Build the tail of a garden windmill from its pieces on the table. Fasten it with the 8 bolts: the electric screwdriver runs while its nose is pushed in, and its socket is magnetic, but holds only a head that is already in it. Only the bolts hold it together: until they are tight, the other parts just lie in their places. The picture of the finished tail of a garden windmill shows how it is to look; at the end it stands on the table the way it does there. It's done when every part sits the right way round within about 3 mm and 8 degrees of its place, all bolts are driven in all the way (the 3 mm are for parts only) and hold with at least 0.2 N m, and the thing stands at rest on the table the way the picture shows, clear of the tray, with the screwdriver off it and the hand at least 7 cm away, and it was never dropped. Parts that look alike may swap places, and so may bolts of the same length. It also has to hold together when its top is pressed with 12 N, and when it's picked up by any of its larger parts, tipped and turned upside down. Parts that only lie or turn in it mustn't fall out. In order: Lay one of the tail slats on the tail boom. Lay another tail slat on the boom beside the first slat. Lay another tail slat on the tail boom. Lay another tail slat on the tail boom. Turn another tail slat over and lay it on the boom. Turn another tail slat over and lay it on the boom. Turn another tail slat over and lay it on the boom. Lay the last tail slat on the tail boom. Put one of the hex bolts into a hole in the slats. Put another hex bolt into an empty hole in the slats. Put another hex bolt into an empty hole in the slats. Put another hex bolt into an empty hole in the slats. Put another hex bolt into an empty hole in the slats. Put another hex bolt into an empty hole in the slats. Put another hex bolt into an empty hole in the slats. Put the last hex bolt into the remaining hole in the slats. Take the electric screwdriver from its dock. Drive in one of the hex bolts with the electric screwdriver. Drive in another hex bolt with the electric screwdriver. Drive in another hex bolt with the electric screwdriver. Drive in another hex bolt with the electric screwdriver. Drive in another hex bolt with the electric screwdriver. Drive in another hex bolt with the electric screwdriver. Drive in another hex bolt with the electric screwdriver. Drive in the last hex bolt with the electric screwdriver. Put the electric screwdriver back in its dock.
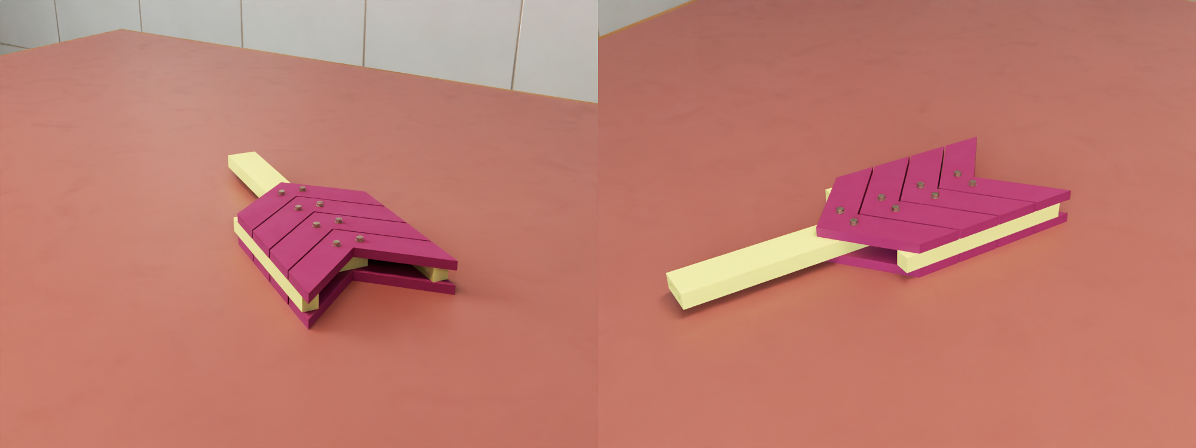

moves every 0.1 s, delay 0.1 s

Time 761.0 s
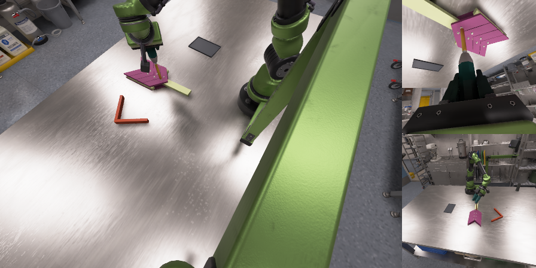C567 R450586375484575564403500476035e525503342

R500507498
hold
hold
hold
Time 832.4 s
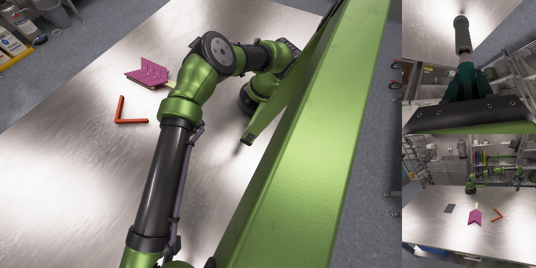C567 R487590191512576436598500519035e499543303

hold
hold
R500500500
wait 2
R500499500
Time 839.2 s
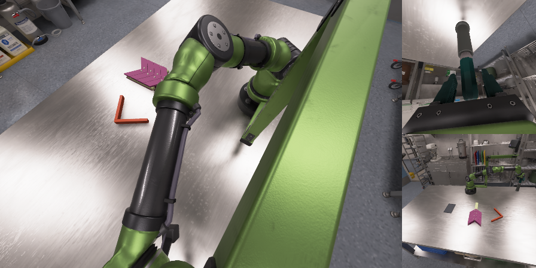C567 R486586197512576436598500519058e497540307

R496471521
R497469517
R498467511
R498468507
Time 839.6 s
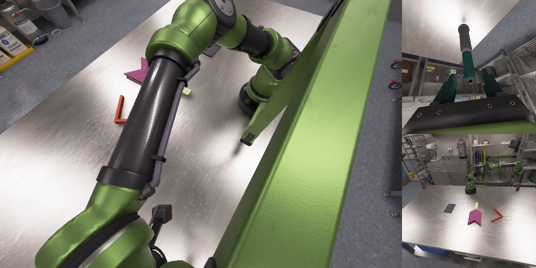C567 R484573205512576436598500519058e498532316

R499473503
R500481501
R501489500
R500495500
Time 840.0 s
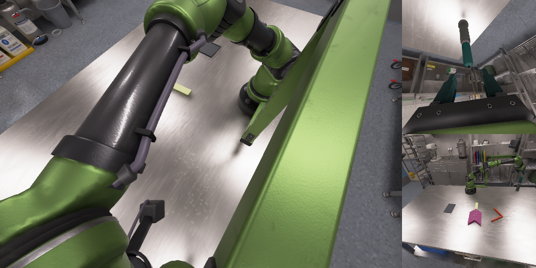C567 R484563206512576436598500519058e500528316

hold
hold
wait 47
R499500502
R497500507
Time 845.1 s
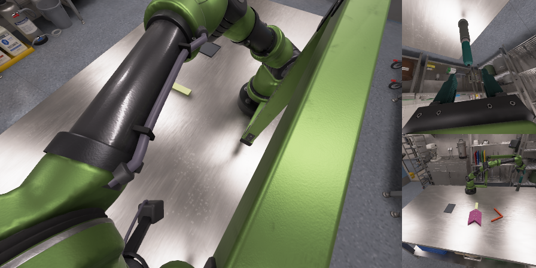C567 R484563206512576437598500519058e501528316

R494500515
R492500523
R489499530e493495528
R487499534
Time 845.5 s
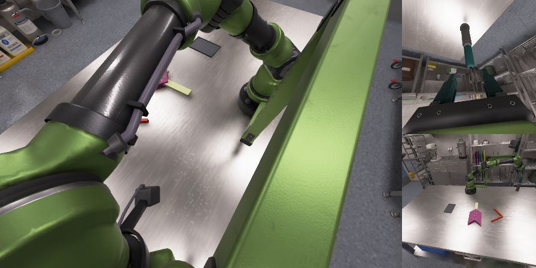C567 R481563212512576436598500519058e500526322

R486500536
R486500536
R486500536
R486500536
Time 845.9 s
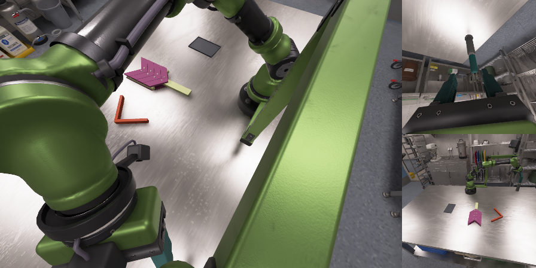C567 R475562227512576436598501519058e498524336

R487501533
R489501528
R493500520
R496500512
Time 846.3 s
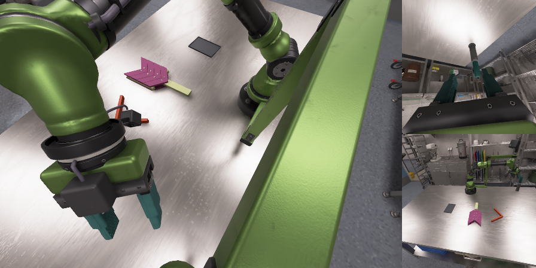C567 R470563241512576436598500519058e498523347

R498500505
hold
hold
hold
